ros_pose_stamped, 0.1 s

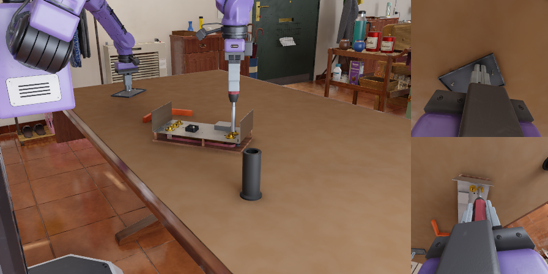R 524 -256 939, 0 0 -100, -53 -85 0, 28. L 481 574 777, 0 3 -100, 100 6 0, 2. Base. Camera -7 -1072 1155, 45 82 -35, 88 -48 -2
right_pose: {position: {x: 0.5241, y: -0.2564, z: 0.9394}, orientation: {x: -0.961, y: 0.276, z: 0.001, w: 0.002}}
right_gripper: {position: 0.0283}
left_pose: {position: {x: 0.4810, y: 0.5744, z: 0.7773}, orientation: {x: -0.684, y: -0.729, z: -0.010, w: 0.011}}
left_gripper: {position: 0.0017}
base: {forward: 0.0000, left: 0.0000, turn_left: 0.000}

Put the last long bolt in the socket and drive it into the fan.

right_pose: {position: {x: 0.5248, y: -0.2200, z: 0.9543}, orientation: {x: -0.969, y: 0.247, z: 0.001, w: 0.002}}
right_gripper: {position: 0.0000}
left_pose: {position: {x: 0.4824, y: 0.5727, z: 0.7871}, orientation: {x: -0.684, y: -0.729, z: -0.010, w: 0.011}}
left_gripper: {position: 0.0000}
